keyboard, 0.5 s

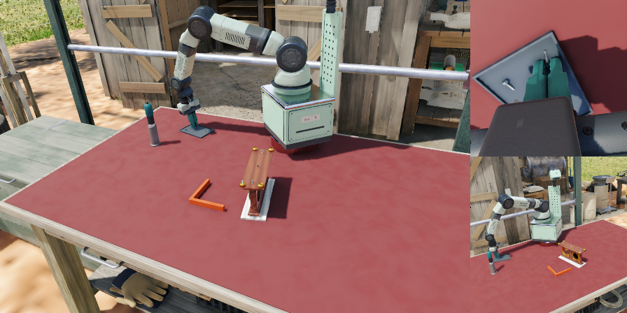R -250 742 1623, 15 99 4, 82 -14 56, 6. Camera 760, -3 50 87, 100 7 0

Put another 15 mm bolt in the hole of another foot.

> a4 r30 s10 k1 q3 x6
